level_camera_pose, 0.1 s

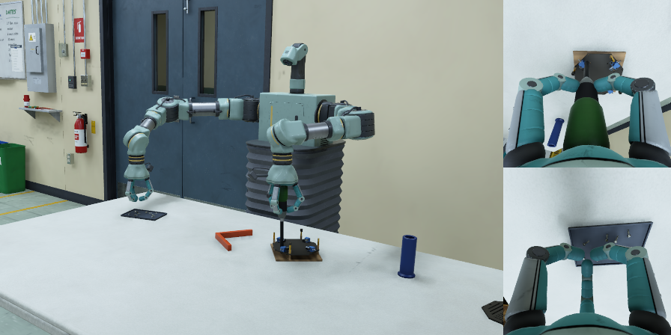R -433 489 1844, 1 100 0, 60 0 -80, 10, tips 0 -13 133, 12 7 133, -11 7 133. L 103 400 1418, 3 100 -5, -57 5 82, 23, tips 0 19 132, 17 -11 131, -17 -10 132. Base. Camera 538, 1 18 98, 100 -3 0
R392622711501600500560500420010t500500500i500500500m500500500 L526600605503600495443505582023t500500500i500500500m500500500 B500500500

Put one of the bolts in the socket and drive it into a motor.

Rm499500500 L526601605503600496443505582009t500485490i478514481m521513482
